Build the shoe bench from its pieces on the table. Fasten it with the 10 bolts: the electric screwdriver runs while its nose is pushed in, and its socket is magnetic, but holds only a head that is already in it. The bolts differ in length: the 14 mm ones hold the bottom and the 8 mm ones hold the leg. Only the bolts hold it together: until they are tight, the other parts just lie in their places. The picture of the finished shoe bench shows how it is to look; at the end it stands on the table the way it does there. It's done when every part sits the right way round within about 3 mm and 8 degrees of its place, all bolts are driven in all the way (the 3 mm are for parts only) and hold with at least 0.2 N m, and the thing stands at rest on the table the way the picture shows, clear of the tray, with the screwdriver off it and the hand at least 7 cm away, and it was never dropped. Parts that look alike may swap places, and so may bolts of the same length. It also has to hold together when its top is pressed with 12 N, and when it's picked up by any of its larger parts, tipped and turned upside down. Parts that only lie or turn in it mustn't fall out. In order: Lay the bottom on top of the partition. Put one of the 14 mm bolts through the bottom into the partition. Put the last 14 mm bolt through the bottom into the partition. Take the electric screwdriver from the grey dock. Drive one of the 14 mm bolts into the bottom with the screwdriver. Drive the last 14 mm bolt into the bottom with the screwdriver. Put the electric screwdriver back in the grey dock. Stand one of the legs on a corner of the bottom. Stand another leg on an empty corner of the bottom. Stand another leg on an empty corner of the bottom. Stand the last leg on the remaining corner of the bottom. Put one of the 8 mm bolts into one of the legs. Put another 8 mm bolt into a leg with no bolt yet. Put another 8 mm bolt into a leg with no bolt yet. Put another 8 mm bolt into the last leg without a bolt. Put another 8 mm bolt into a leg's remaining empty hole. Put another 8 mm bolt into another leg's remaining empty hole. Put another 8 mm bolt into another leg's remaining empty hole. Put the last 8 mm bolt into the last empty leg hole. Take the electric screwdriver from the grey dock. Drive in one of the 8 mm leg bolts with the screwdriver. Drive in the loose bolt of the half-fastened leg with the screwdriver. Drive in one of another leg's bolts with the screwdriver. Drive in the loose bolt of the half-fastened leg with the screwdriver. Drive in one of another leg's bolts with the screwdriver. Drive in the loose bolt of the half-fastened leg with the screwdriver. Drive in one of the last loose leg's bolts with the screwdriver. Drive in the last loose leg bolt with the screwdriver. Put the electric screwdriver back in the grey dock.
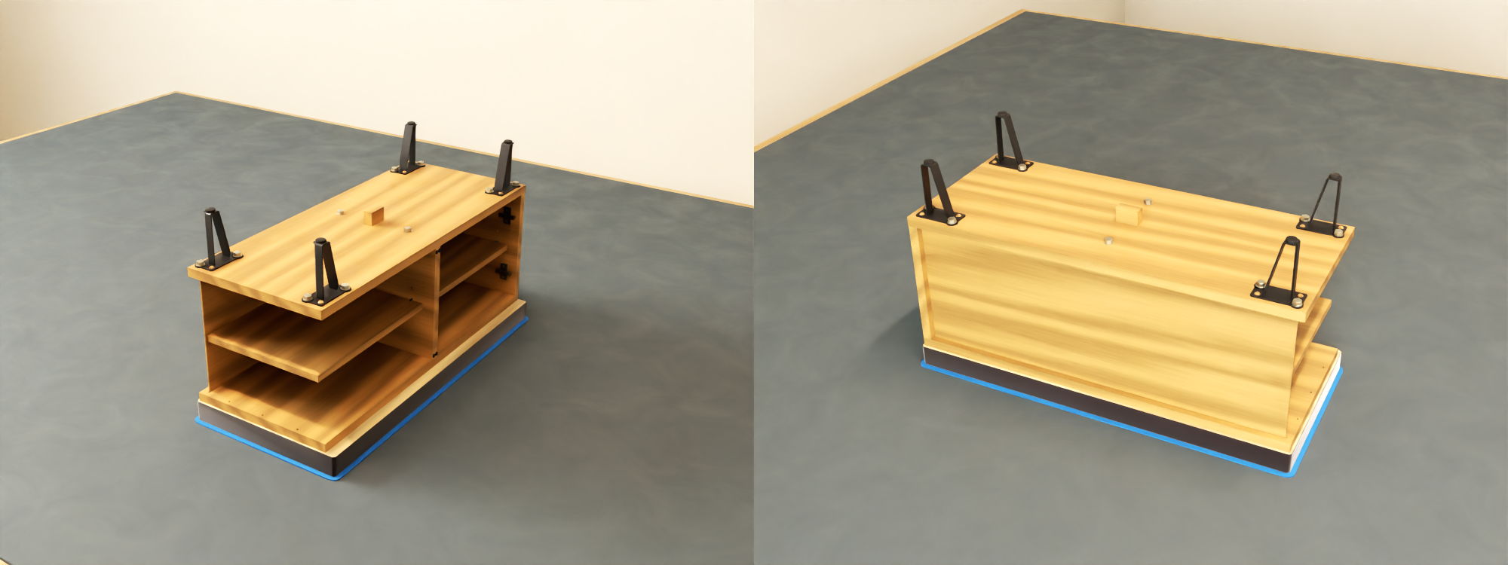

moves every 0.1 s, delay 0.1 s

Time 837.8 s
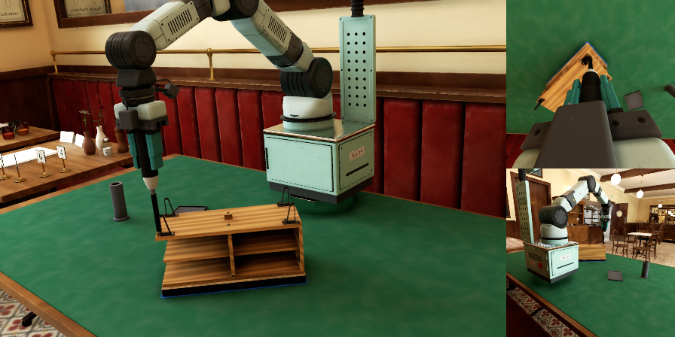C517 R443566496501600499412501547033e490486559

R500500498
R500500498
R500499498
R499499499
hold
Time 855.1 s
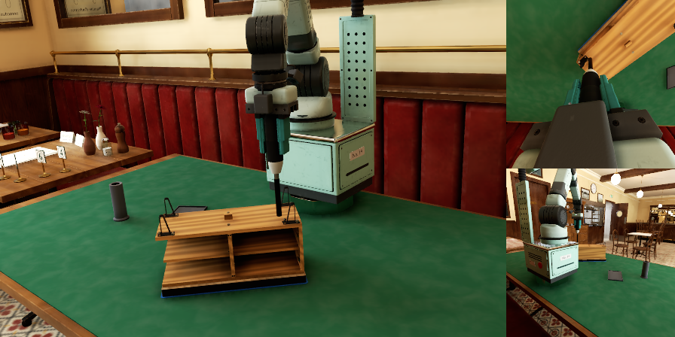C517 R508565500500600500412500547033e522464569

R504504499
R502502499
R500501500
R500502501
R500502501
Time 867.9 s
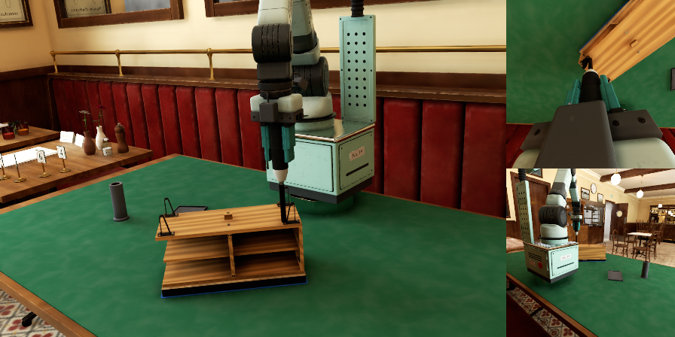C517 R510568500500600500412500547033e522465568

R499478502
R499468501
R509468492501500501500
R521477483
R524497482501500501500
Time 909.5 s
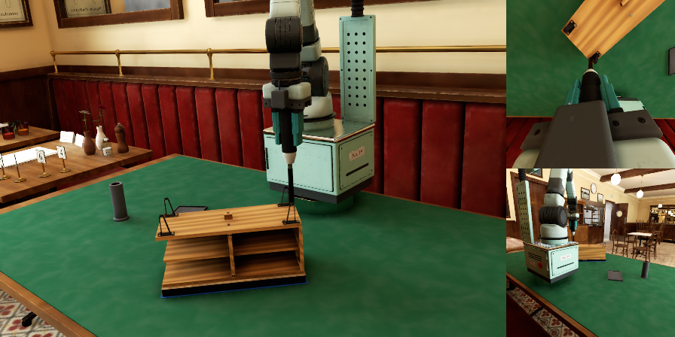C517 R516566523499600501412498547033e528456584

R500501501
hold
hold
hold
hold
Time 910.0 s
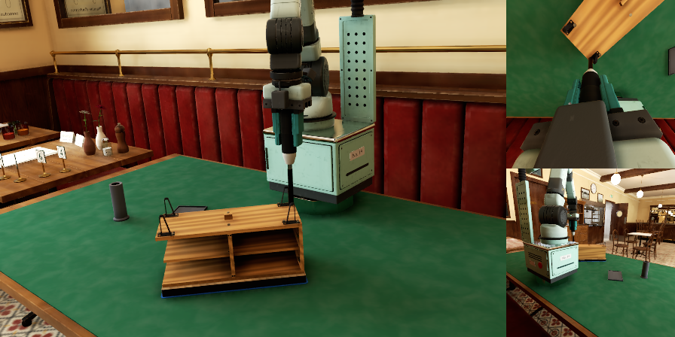C517 R516567523498600501412498547033e528456584

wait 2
R500500501
R500500502
hold
R501499501
R501499500
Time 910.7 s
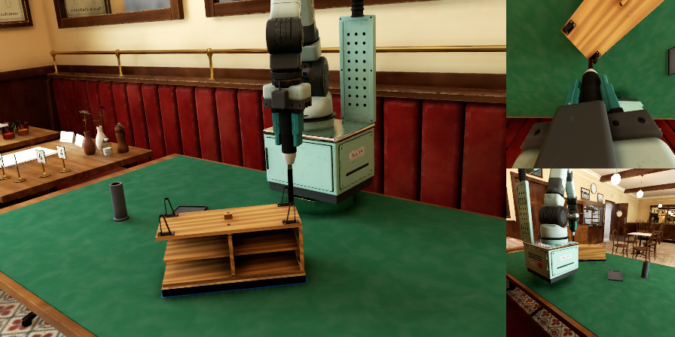C517 R516567523498600501412498547033e528456585

R501500498
hold
R500500498
R499500499
hold
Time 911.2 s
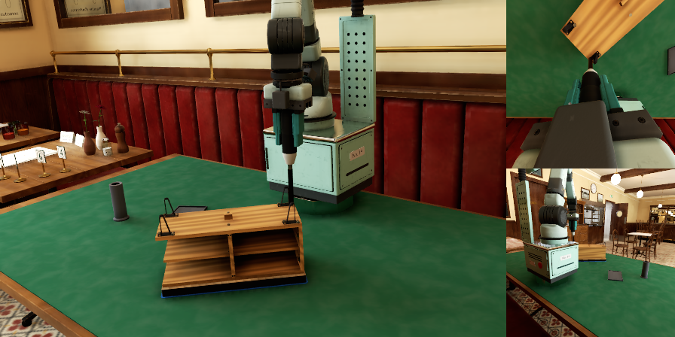C517 R516567523498600502412497547033e528457584

R498499500
hold
R498500501
R499500501
R500500502
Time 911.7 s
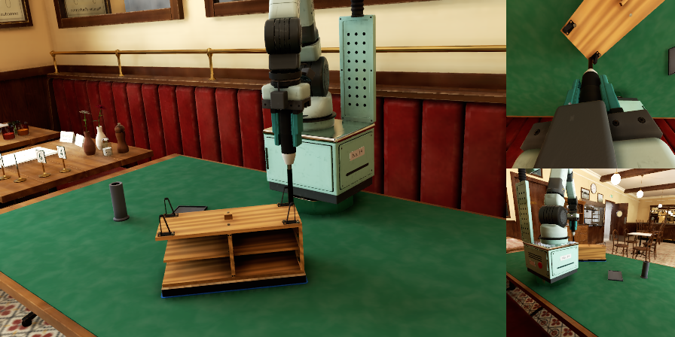C517 R516567523499600502412499547033e527456584

hold
R501500502
R501499501
R501499500
R500500499
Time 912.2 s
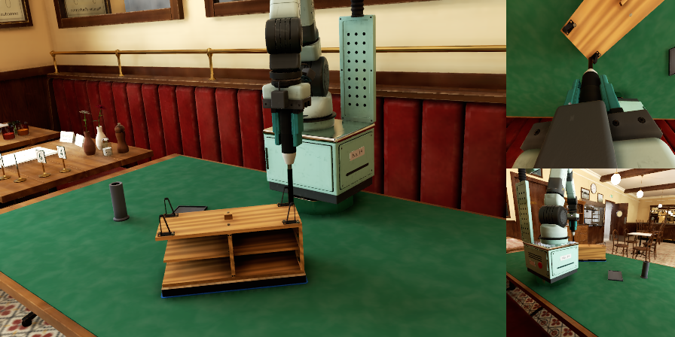C517 R516567523498600501412498547033e528456585

hold
hold
R500500500
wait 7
R500501500
R500502500
R500503500
R500504501
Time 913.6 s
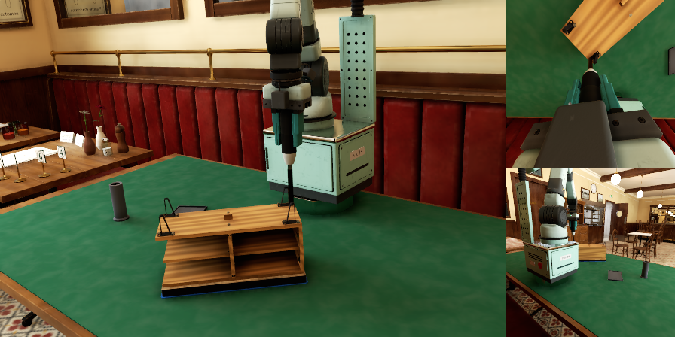C517 R516567523498600501412498547033e528456584

hold
hold
R500503500
R500504500
hold
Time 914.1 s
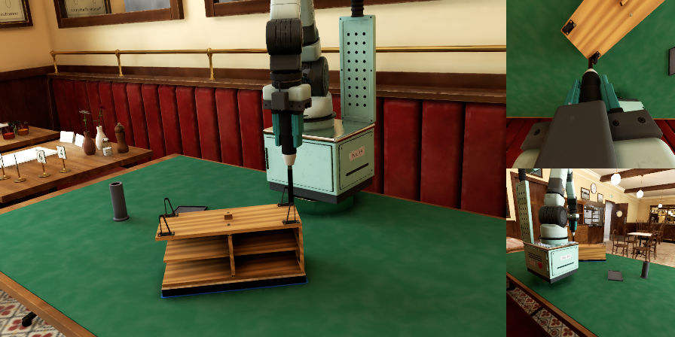C517 R516567523498600501412498547033e527457584

hold
R500504501
hold
hold
hold
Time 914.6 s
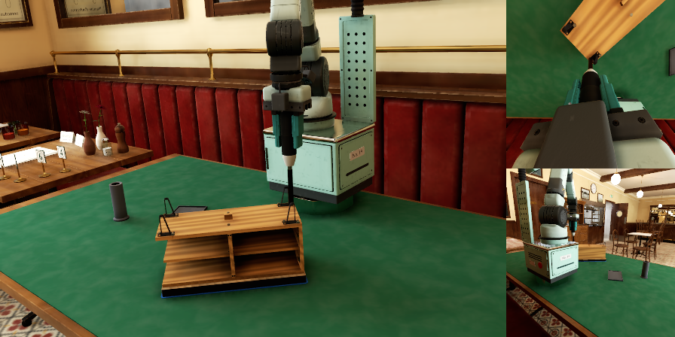C517 R516568523498600501412498547033e527457584

R500504500
hold
hold
R500504501
hold
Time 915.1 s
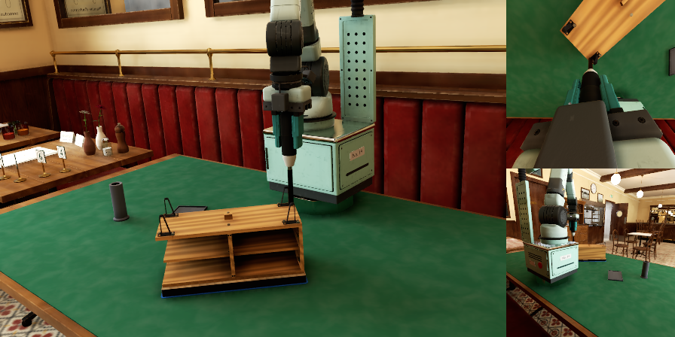C517 R516568523498600501412498547033e527457584

R500504500
R500504500
hold
hold
hold
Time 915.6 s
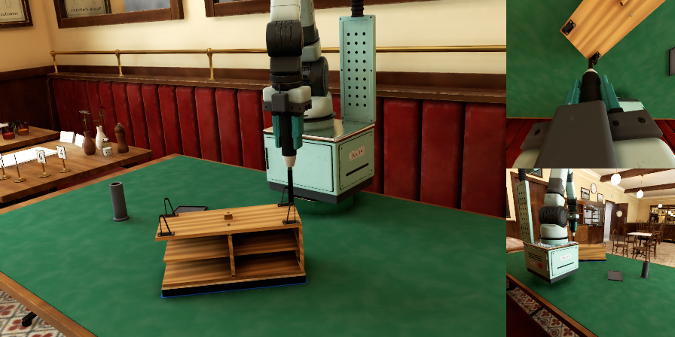C517 R516568523498600501412498547033e527457583

R500504501
hold
R500504500
hold
hold
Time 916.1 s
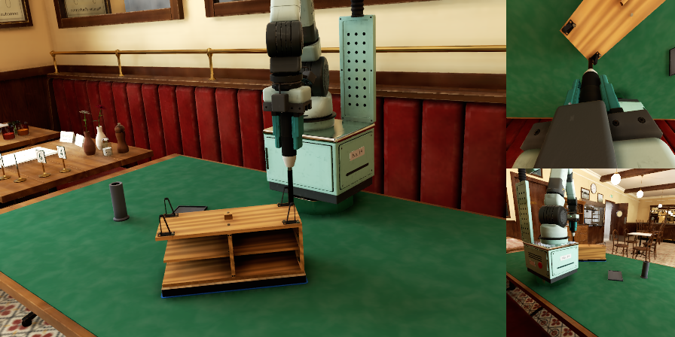C517 R516568523498600501412498547033e527457583

R500505501
hold
R500504501
hold
hold
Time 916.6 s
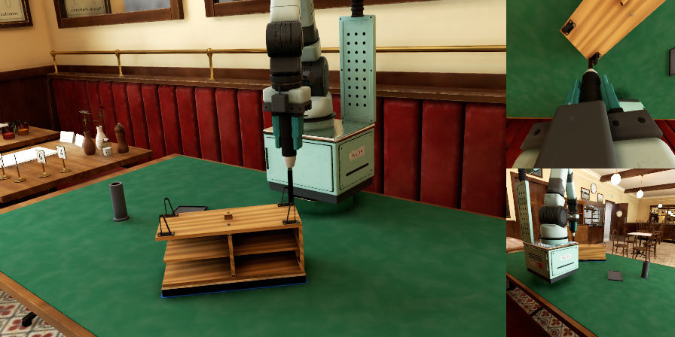C517 R516569523498600501412498547033e527457583

R500504500
hold
hold
hold
hold
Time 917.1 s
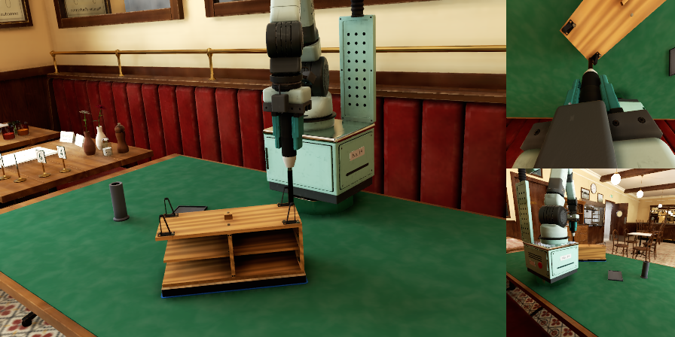C517 R516569523498600501412498547033e527457583

R500505501
hold
R500504501
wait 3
R500505500
hold
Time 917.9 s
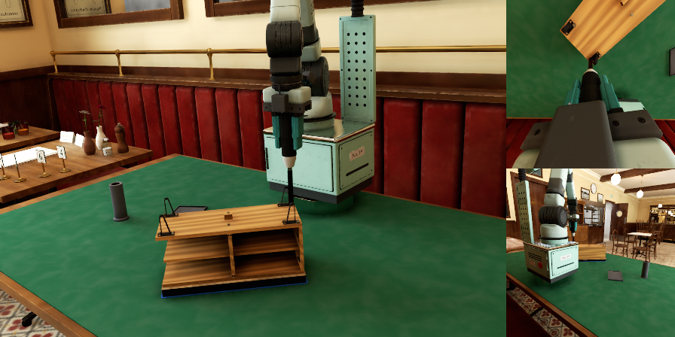C517 R516569523498600501412498547033e527457583

hold
hold
hold
hold
hold
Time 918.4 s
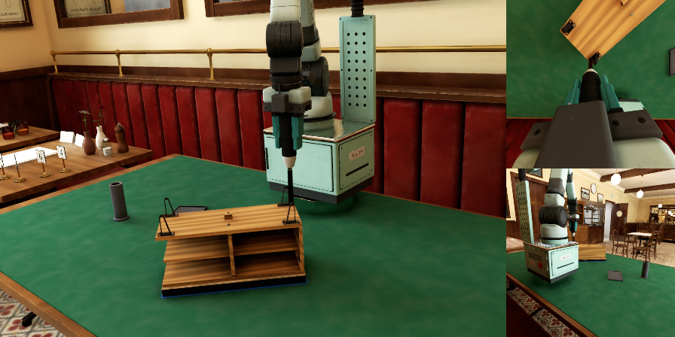C517 R516569523498600501412498547033e527457583

hold
hold
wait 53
R500503501
R501495501
R501484500
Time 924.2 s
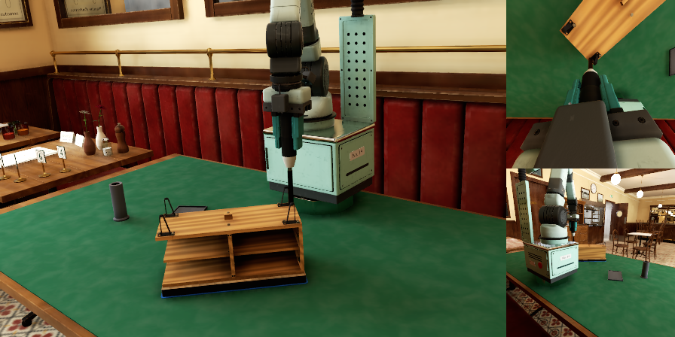C517 R516568523498600501412498547033e528456584

R498471498
R490461496500502500500
R473470497499506501500
R455485501499510502500
R449494503499511501500
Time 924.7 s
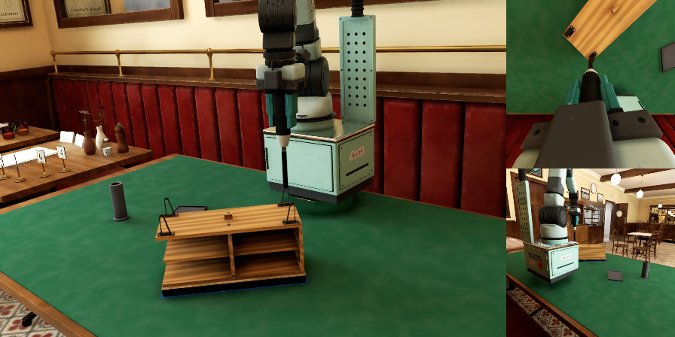C517 R508555522498600501415498552033e527455589

R448496505500511501500
R448498508500511501500
R450501510500511501500
R449503514500511501500
R448504517500511501500
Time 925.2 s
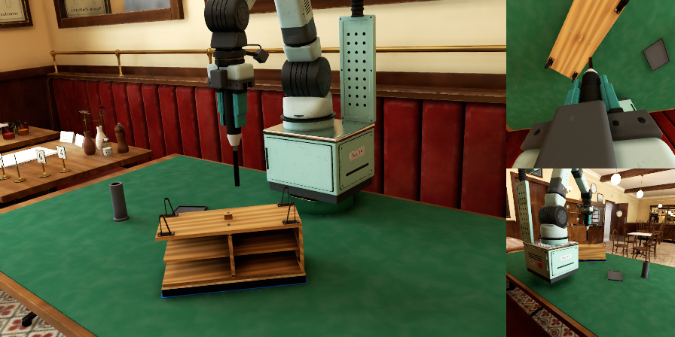C517 R481554524497600501427497569033e518457585

R450504519500510501500
R450505521500510500500
R451505523500510500500
R454505525500510500500e476508501
R456505528501510500500
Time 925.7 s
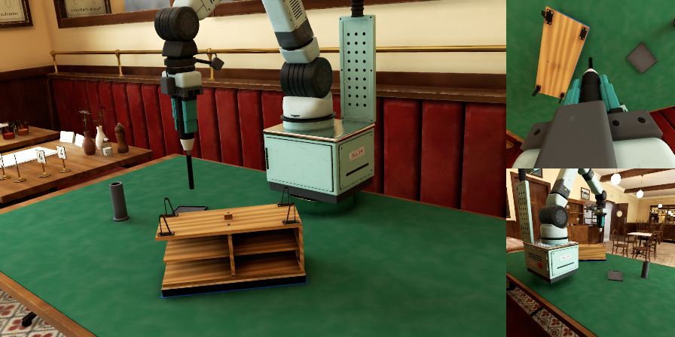C517 R454557534497600502441497581033e507462583

R457505530501510500500
R458505531500509501500
R458506534500509501500
R459506537500509500500
R462505538500509499500
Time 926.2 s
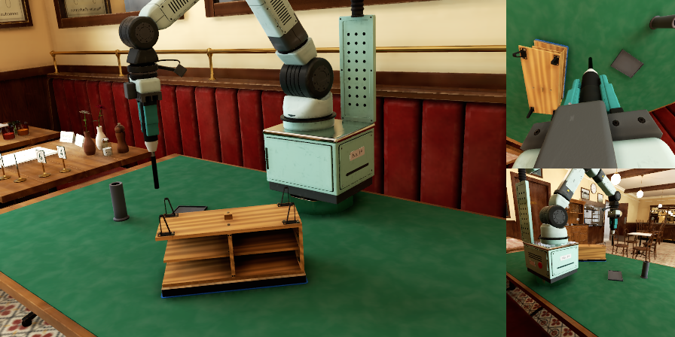C517 R430560550497600503457496590033e494467585

R464505540500509500500
R466506540500509500500
R467506541500509500500
R469506542499508500500
R471506544499508500500
